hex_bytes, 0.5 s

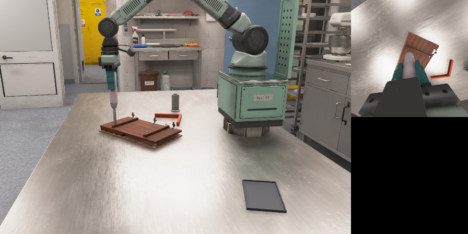R -250 239 1221, 2 100 1, 8 -1 100, 32. Camera 443, 0 29 96, 100 0 0

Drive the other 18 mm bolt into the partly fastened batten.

800805807800800800FFF
